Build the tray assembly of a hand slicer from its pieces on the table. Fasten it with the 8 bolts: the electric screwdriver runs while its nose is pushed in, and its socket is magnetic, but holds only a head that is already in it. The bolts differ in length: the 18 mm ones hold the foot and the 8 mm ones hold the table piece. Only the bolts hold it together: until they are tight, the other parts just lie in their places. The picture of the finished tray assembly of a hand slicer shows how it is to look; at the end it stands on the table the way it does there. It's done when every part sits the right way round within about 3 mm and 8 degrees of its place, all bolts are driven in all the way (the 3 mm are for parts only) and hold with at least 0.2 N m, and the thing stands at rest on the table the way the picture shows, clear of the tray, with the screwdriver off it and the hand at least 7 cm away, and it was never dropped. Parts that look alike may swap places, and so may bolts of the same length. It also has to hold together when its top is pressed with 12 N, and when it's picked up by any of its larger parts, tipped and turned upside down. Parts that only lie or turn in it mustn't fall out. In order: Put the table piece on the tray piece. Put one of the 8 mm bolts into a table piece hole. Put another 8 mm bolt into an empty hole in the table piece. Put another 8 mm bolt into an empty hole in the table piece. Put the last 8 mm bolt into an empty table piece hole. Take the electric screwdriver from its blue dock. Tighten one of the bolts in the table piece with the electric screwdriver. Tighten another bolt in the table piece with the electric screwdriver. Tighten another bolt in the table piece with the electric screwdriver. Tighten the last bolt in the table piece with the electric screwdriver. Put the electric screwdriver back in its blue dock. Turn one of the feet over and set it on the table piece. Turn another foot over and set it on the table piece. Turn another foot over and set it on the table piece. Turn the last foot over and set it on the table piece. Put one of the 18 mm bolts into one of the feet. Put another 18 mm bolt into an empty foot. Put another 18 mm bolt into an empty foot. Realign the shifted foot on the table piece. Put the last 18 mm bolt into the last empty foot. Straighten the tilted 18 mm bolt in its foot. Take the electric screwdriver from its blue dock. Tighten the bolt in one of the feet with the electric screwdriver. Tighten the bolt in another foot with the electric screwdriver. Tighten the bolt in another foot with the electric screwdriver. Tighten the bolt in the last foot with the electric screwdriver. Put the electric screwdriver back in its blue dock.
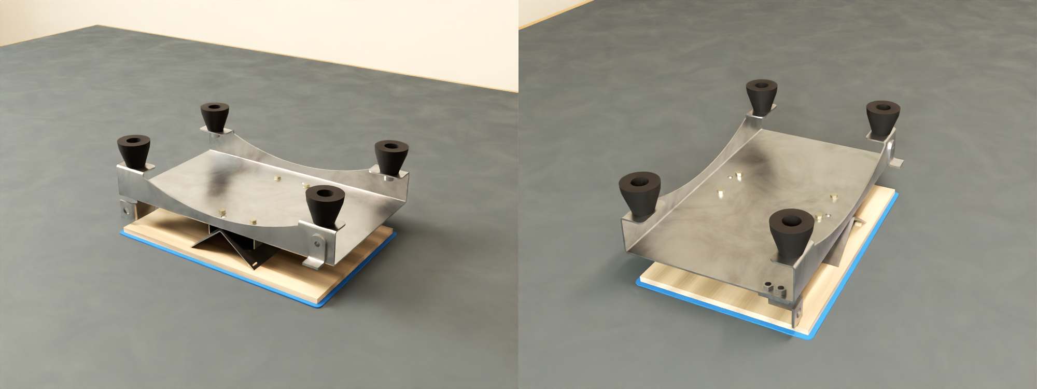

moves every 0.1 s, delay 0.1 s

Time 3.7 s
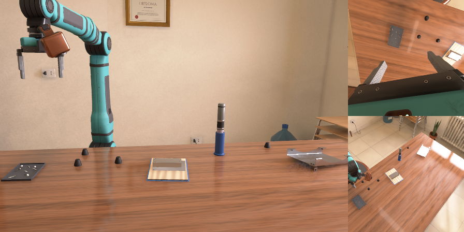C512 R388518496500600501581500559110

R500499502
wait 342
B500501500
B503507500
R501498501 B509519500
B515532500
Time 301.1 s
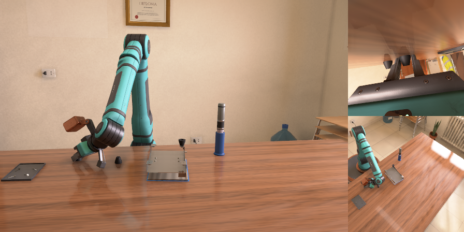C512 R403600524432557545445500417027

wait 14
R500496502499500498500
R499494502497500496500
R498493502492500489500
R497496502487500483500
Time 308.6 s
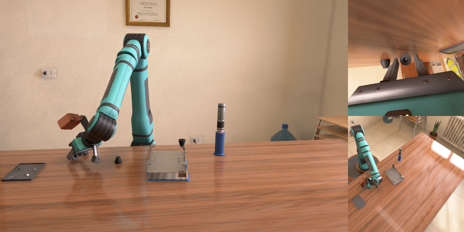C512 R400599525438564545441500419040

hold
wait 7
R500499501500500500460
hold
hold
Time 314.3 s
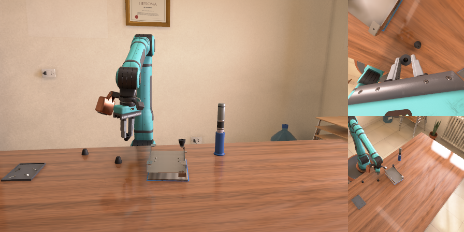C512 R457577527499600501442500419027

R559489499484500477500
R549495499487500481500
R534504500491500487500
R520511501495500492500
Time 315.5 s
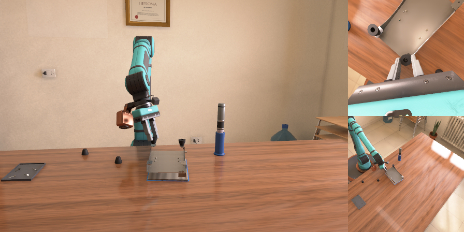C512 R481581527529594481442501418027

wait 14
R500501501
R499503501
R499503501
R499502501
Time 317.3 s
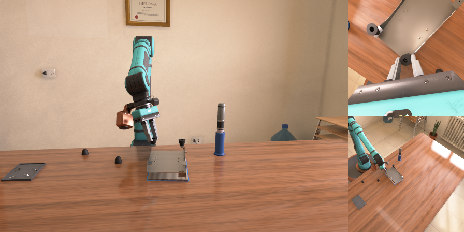C512 R480581527529594481442502418027

R500501501
R500501501
hold
R499500502
hold
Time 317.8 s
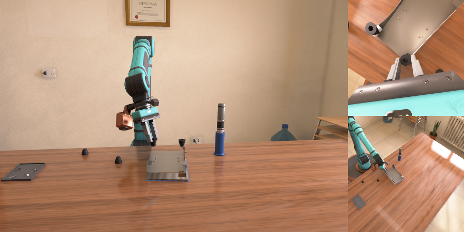C512 R480582527529594481442501418027

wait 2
R500501501
hold
R500501501500500500514
R500501501500500500513
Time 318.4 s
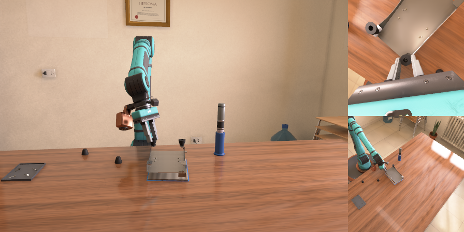C512 R480582527529594481442501418027

hold
hold
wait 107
R500497501
R500493500
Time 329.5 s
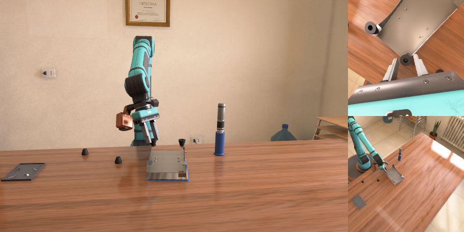C512 R480583527529594481442501418040

R499485500
R499474500501500501500
R494466501502501503500
R478472506507503509500
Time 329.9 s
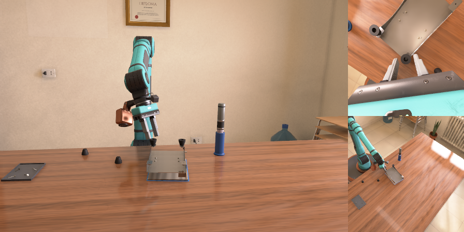C512 R480578527529594481442501418040

R457486511513506517500
R439503516518508523500
R430513517522509525500
R428516518523509526500
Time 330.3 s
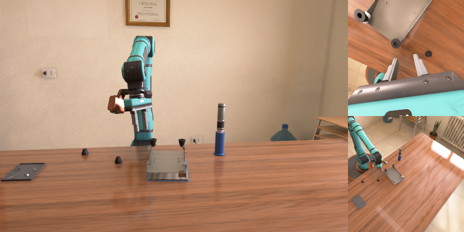C512 R465572530508599494436501423040

R429516517525509526500
R430514517525509526500
R430514516526509525500
R430514515527509524500
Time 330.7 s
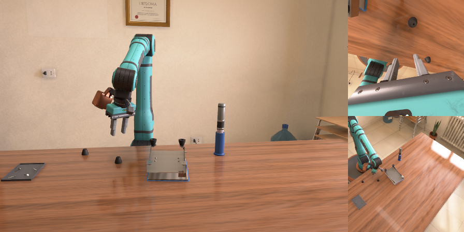C512 R443577535483597520429501430040

R430514514528509524500
R433513513527509522500
R439513513526508520500
R453517512521506516500
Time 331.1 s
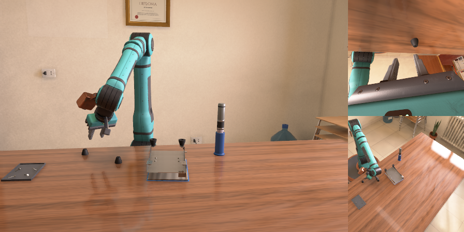C512 R419582539462577551421501439040

R467522510516504512500
R483523506509502507500
R492519503
R498511501
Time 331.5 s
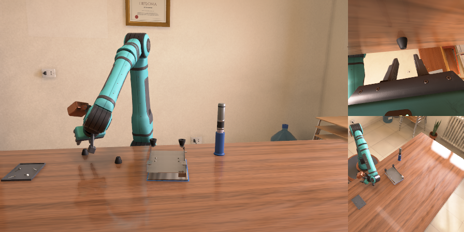C512 R405590542455558568417500444040

R500504501
hold
hold
hold
hold
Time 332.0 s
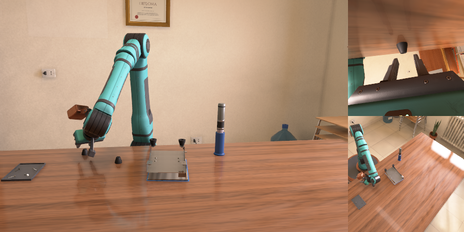C512 R405592542454557568417500444040

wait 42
R500501501
R501505501
R502510501
R502514501
R501514501
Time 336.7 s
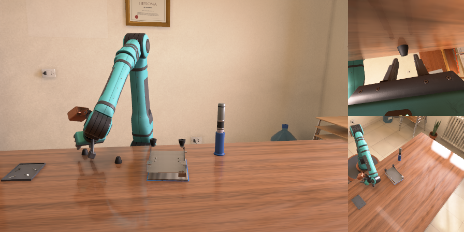C512 R405594542454557568417500444040

R501512501
R501508501
R501505501
hold
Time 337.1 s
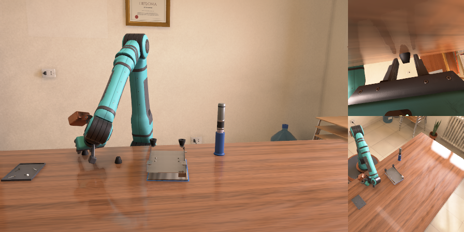C512 R406599542454557568417500444040

R500501501
R500501501
hold
R500500501500500500460
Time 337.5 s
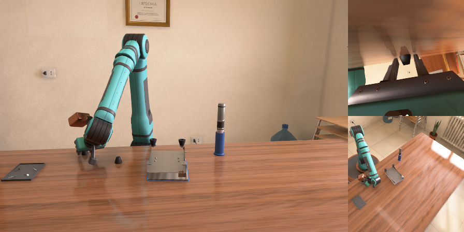C512 R406600542454557568417500444040

hold
hold
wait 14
R500497502499500499500
R500494502497500498500
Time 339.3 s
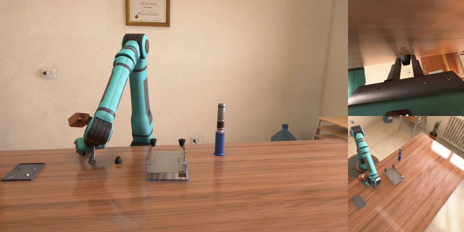C512 R406600542454557568417500444027

R499493503491500494500
R499494503484501490500
R498495504476501486500
R498496504471500482500
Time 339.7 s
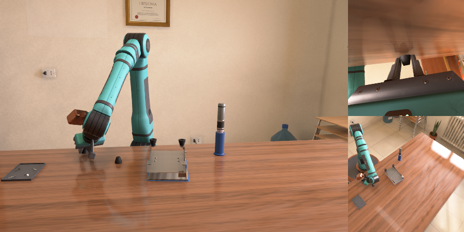C512 R405598542460569561417501445027

R498497503468500480500
R499498503466500479500
R499498502466500479500
R499498503465500479500
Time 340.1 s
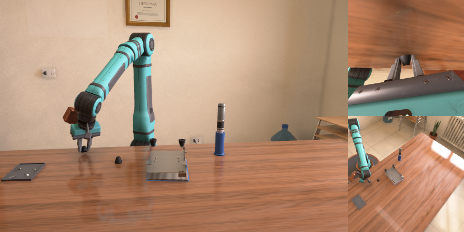C512 R405598543478591535417501445027

R499499503466500479500
R498500503467500480500
R498501502470501482500
R499501501474501485500
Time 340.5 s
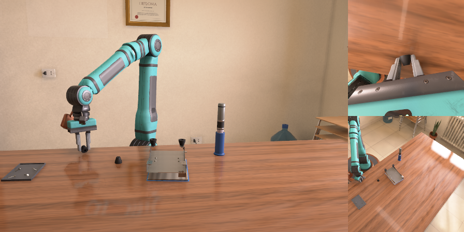C512 R405599544507599491417501444027

R500501501481501488500
R500501501486500492500
R500502502491500494500
R500501501493500496500
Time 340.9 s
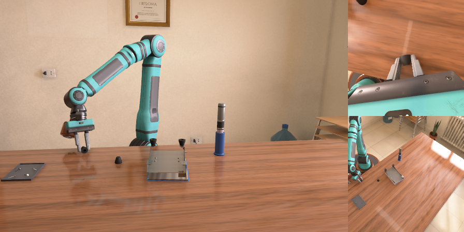C512 R405600544521592468417500445027

R500500501496500497500
R499500501497500498500
hold
hold
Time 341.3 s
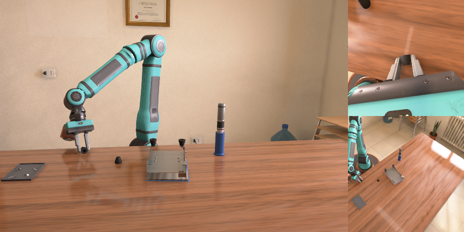C512 R404600544525590463417500444027

hold
R500500501500500500514
R500500501500500500513
hold
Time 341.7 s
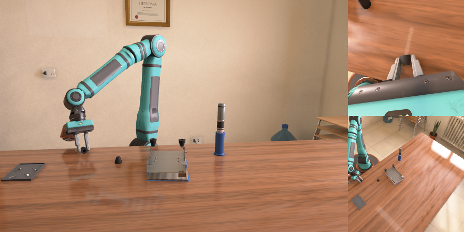C512 R404600544525589463417501444037

hold
hold
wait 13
R500499501501500501500
R500499501504500503500
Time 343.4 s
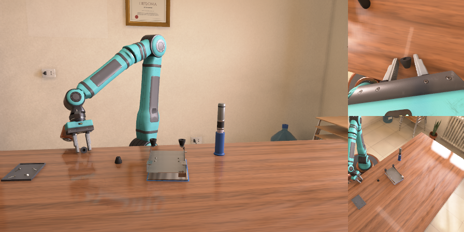C512 R404600544525589463417501444040

R501498501509500506500
R501497501515501510500
R501497502521501513500
R500497502527501517500
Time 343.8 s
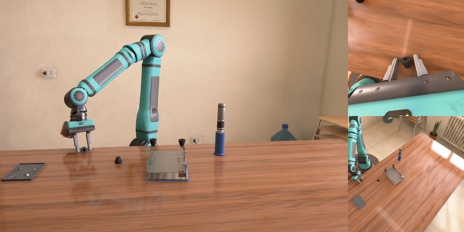C512 R405600544517595474416500445040

R500498502531501519500
R499498502532501520500
R499499503532500520500
R498499503533500520500
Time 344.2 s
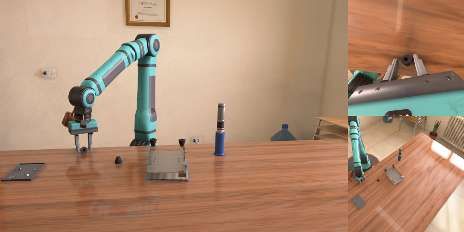C512 R404599545494599510416500446040

R499499502533500520500
R499499502533500520500
R499499502530500518500
R499499503527500516500
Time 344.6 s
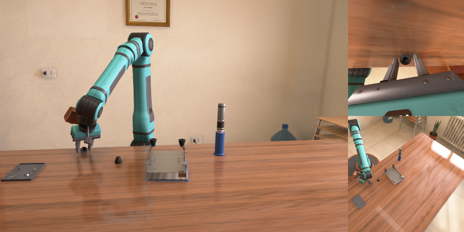C512 R404599545470584546416499446040

R500499502520500512500
R500499502514500508500
R500499502508500504500
hold
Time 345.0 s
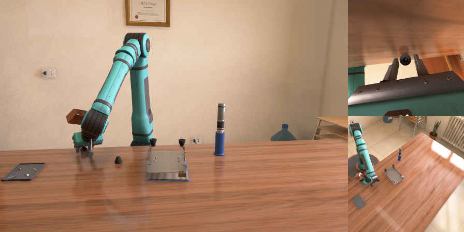C512 R404599545459567562416499446040

hold
hold
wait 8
R501498501500500500460
hold
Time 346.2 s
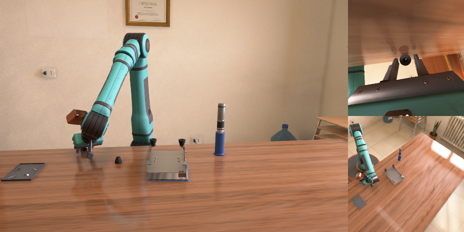C512 R403599545459564565416500446040

hold
R500499501
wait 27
R500496501
R500491501
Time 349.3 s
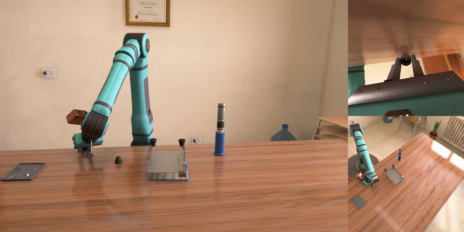C512 R404599545459564565416500446027

R501482500499500499500
R504471498498500499500
R514467490494500497500
R527468480489500494500
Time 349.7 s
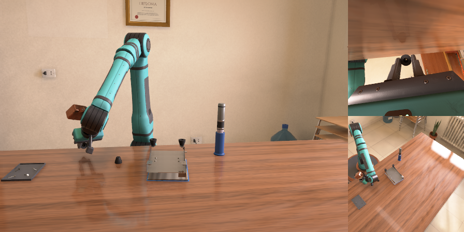C512 R404594545459565564416500446027

R540477469485500491500
R547485462482500488500
R549490459481500487500
R549490458480501487500
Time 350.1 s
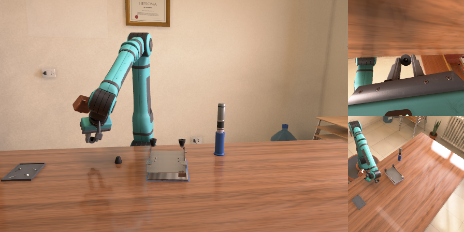C512 R418585533467579551416500446027

R549490457479501487500
R550490456479501487500
R551489455479500487500
R552488453479500487500
